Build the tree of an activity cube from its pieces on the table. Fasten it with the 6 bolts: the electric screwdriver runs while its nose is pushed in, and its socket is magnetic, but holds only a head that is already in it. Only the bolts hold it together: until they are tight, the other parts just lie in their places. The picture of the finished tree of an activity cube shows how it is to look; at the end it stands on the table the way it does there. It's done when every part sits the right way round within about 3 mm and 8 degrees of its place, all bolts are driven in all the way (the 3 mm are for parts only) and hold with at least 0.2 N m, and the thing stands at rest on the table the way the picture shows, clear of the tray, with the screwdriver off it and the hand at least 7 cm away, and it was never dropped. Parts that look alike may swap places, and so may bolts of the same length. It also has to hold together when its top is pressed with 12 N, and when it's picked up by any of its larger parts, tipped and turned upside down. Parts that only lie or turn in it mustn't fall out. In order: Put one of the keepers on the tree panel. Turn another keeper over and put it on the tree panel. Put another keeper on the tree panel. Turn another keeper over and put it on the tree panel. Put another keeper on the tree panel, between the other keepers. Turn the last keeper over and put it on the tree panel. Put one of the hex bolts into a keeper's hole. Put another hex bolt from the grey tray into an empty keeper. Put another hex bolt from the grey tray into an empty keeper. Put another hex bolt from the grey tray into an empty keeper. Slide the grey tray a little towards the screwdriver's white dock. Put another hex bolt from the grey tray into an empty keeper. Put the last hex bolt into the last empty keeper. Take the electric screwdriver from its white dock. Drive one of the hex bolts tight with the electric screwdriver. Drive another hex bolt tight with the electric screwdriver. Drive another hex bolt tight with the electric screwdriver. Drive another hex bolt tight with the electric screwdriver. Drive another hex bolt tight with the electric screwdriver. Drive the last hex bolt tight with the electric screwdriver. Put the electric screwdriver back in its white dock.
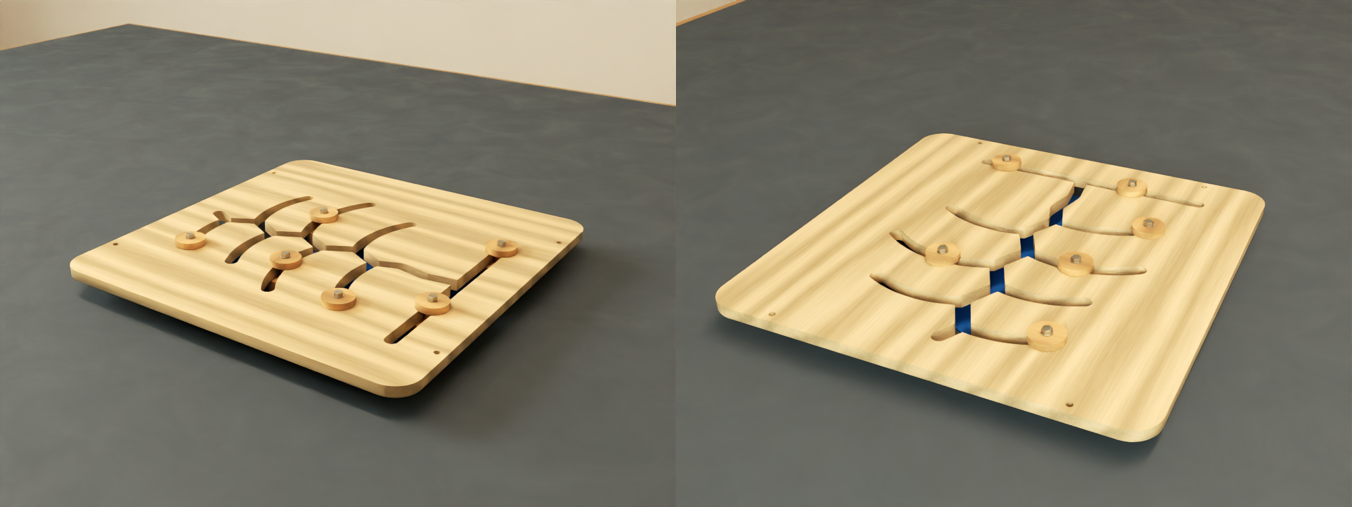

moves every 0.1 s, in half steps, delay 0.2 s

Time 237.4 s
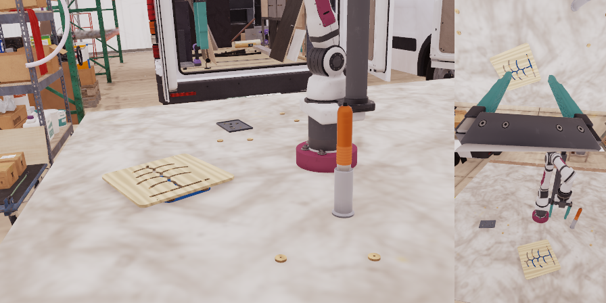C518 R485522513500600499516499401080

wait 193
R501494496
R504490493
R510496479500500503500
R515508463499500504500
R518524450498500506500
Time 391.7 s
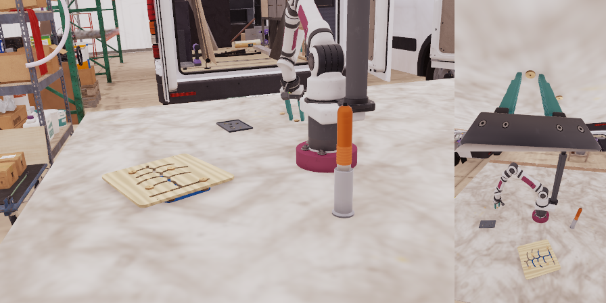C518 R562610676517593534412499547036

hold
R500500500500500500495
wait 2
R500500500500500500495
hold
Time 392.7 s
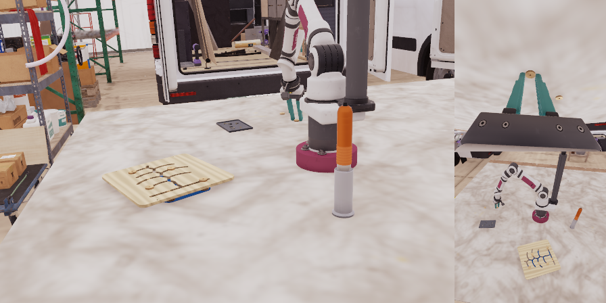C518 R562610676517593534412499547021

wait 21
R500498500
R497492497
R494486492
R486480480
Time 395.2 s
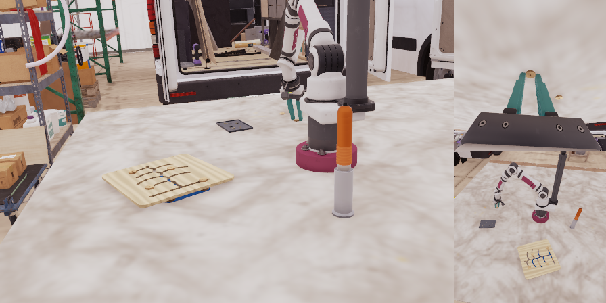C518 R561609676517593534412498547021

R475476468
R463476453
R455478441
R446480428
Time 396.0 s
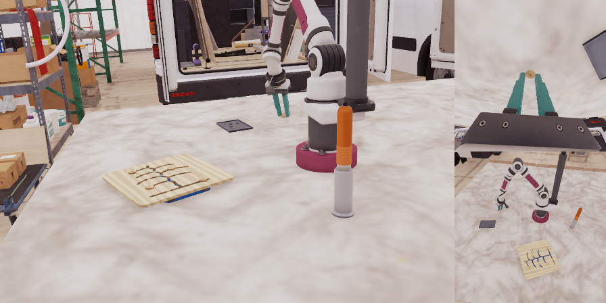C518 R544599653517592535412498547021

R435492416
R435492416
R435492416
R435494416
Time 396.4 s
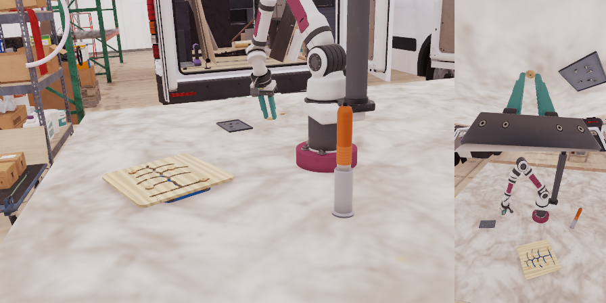C518 R529597636517592535412498547021

R434496413
R435496416496498502500
R435496419
R435498416
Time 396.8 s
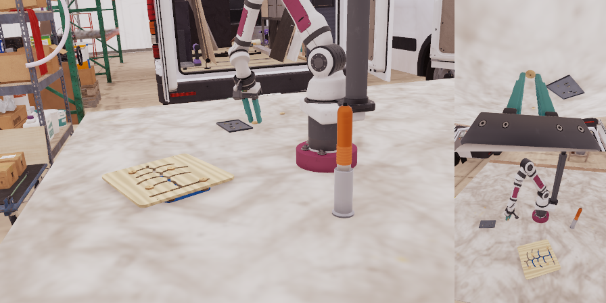C518 R515595618517592535412498547021

R435500416
R435498416
R435496416
R436498415497498500500
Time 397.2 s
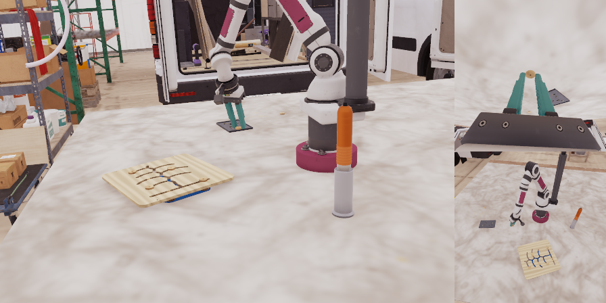C518 R501594600517592535411498546021

R436498415
R436498415
R435498416
R436500417
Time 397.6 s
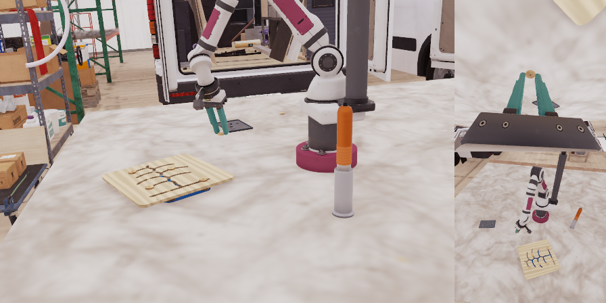C518 R487593582517592535411498546021

R436502417
R435502419
R433504418
R433504418
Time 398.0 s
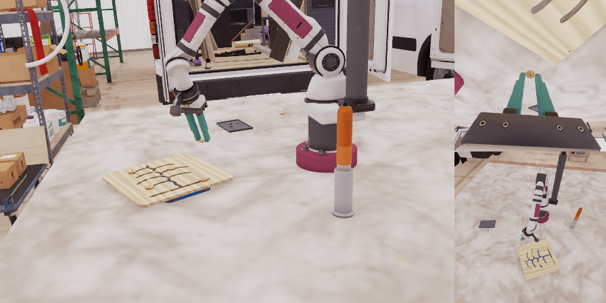C518 R473593564517592535411499546021

R435506419
R435510419499498502500
R438512422
R441512427
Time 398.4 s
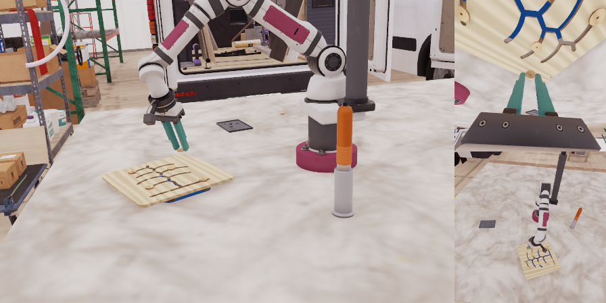C518 R459594547517592535411499546021

R448514435
R455516444
R462516455
R470518461
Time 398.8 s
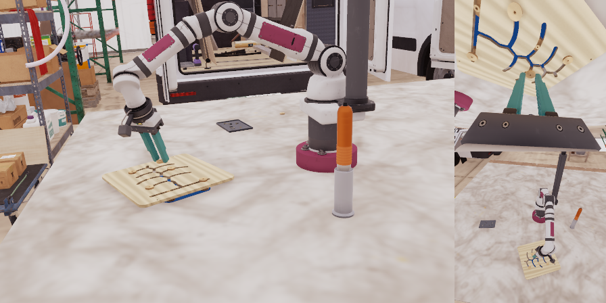C518 R448597533517592535411499545021

R478522471
R486520483
R492514494
hold
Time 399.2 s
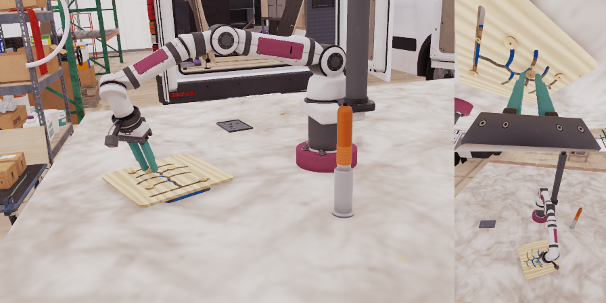C518 R443601527516592535411499545021

hold
hold
R500502500
hold
hold
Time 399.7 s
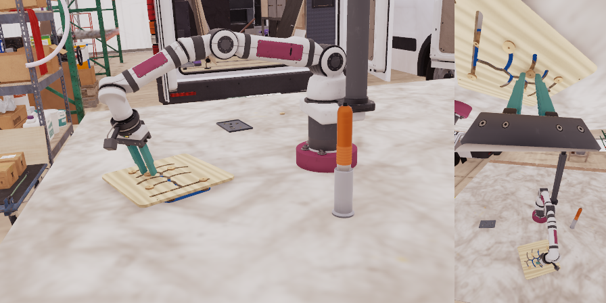C518 R443601527516592535411499545021

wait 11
R500504500
R500508500
R500510497
R500510497
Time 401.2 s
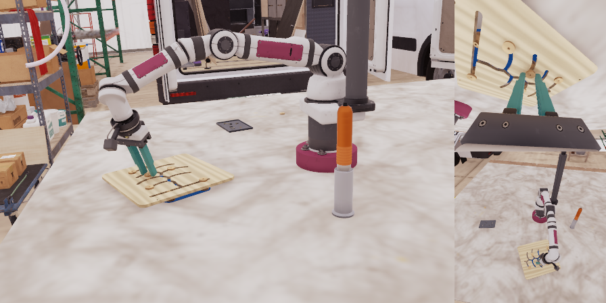C518 R443602527516592535411499545021

R500512500
R500512500
R500514500
R500500500
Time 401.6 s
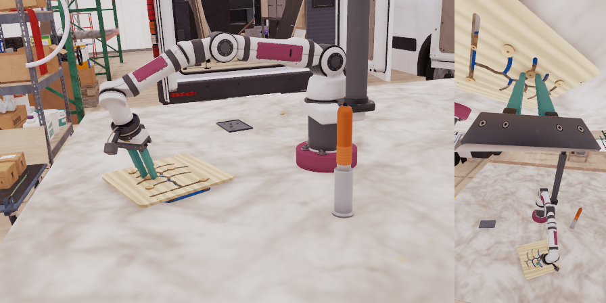C518 R443604526516592535411499545021

hold
hold
hold
hold
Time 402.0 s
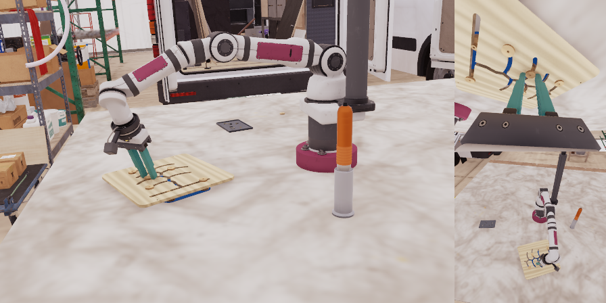C518 R443604526516592535411499545021

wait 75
R500500500500500500515
R500500500500500500511
hold
hold
hold
R502494504
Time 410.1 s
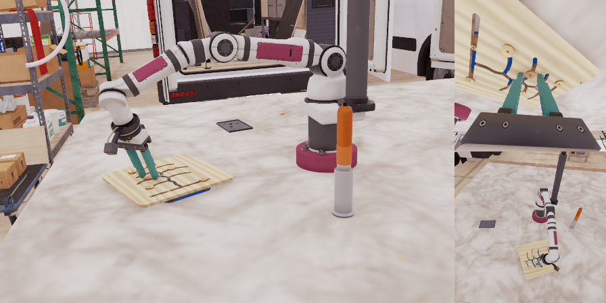C518 R443604526516592535411499545032

R505488510
R512484520
R520482535
R530480551
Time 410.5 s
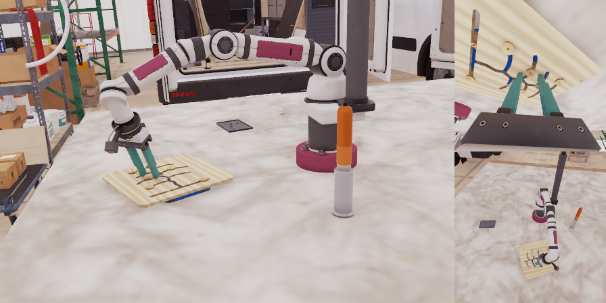C518 R444602528516592535411498545032

R538482563501500498504
R545484574
R550484584
R552486588
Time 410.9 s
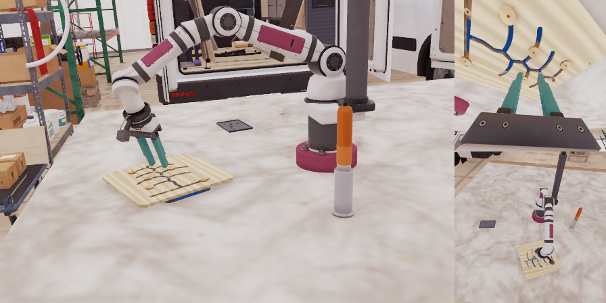C518 R451599540516593535411498545033

R552490588
R552494588
R552494588
R552494591
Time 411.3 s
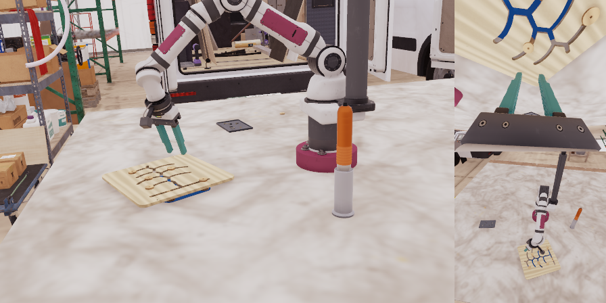C518 R462596558515593534411498545036

R552496591501500498500
R553496589
R554496588501498498500
R553496589
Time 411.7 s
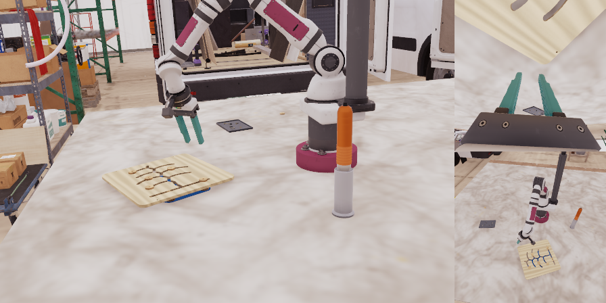C518 R473596578516593534411499545036

R550498589
R550500589
R553500589
R553498589
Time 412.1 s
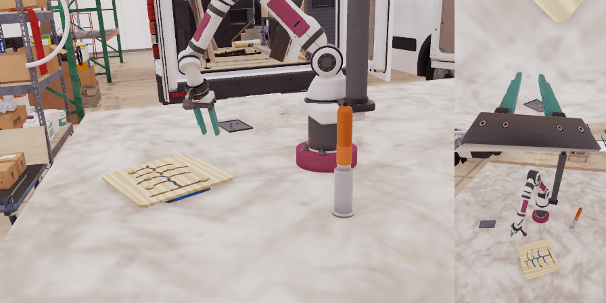C518 R484595597515593534410499544036

R553498589501498498500
R555500590
R553502592
R553502589
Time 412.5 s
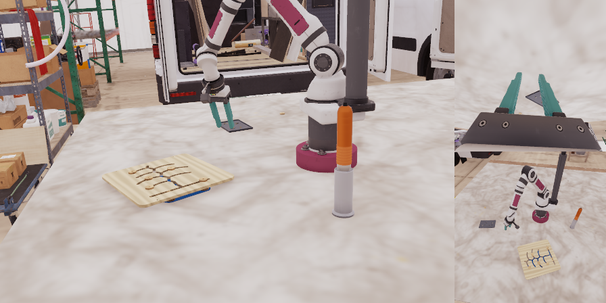C518 R496595616515593533410499544036

R552500588
R550502592504498498500
R551504595
R552504593
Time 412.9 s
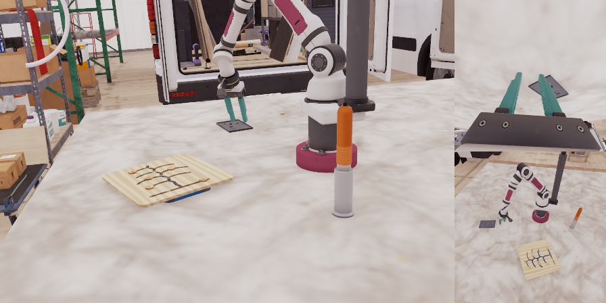C518 R508596635515593533410499543036

R555504590
R555504590
R553504592
R550504592
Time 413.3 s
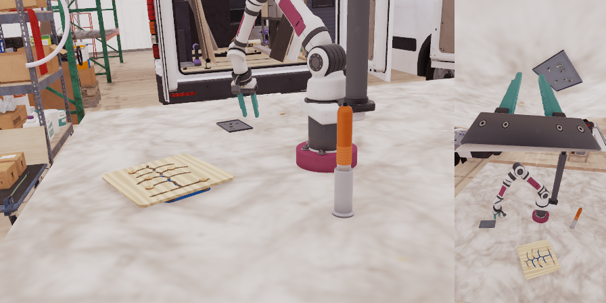C518 R519597654515593534410499543036

R552506591
R552508591
R553508592503498500500
R553510592
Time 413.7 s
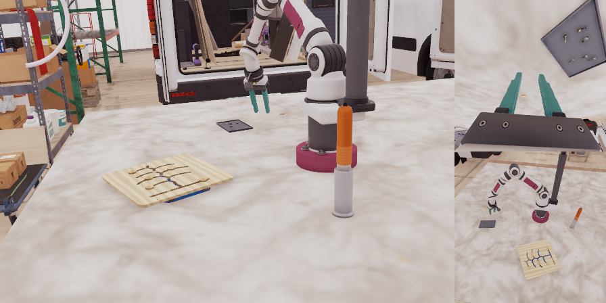C518 R530599673515593533410499543036

R553514592
R548514585
R541512576
R535512564
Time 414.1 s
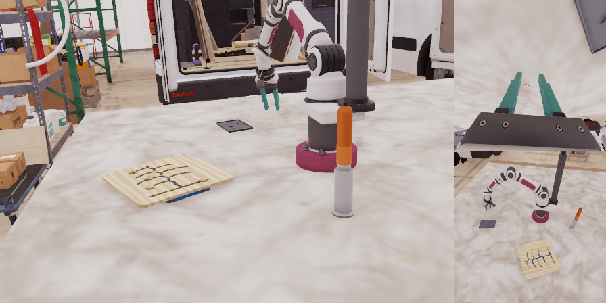C518 R542601692515593533409499542036

R530512554
R524514543
R520514532
R513512522
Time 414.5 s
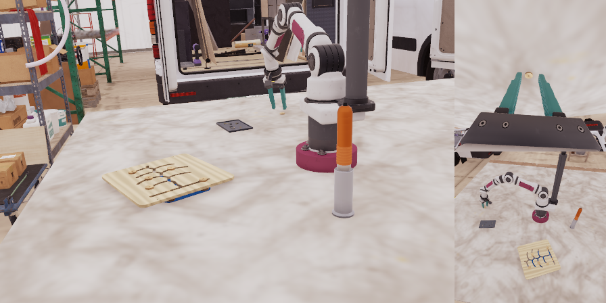C518 R549604705515593534409499542036

R507510514
R502506507
hold
hold
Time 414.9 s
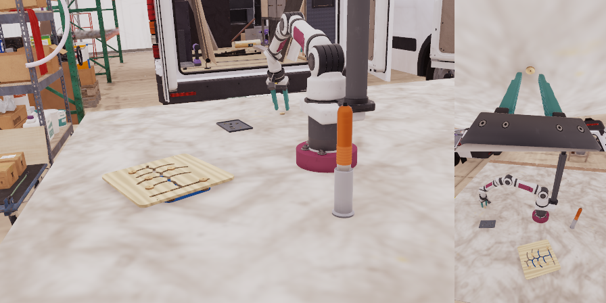C518 R551607708515593534409499542036

hold
hold
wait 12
R501504498
R501510498
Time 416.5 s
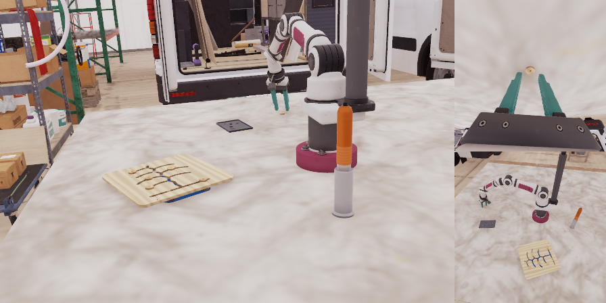C518 R551607709515593535409499542036

R501514498
R500514497
R500514497
R498514499
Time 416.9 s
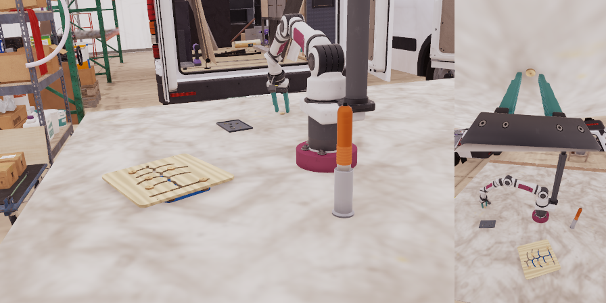C518 R551609708515593535409499542036

R500514497
R500500500
hold
hold
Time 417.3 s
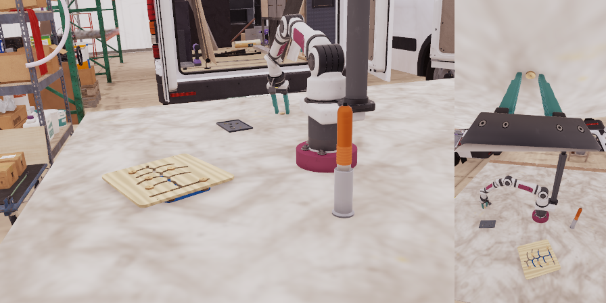C518 R551610708515593535409499542036

hold
hold
R500500500500500500495
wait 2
R500500500500500500495
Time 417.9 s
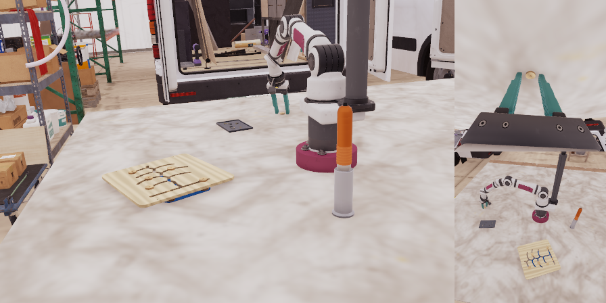C518 R551610708515593535409499542031

hold
R500500500500500500495
hold
R500500500500500500495
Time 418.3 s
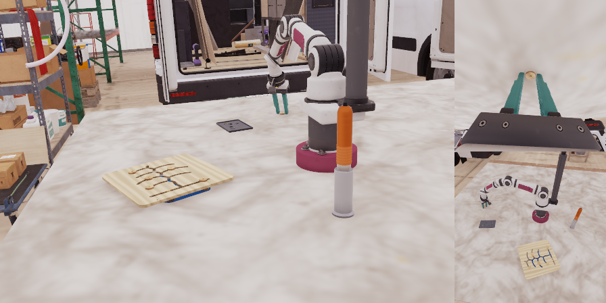C518 R551610708515593535409499542021

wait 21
R500498500
R498492496499500502500
R495484488495502503500
R488478474488502505500
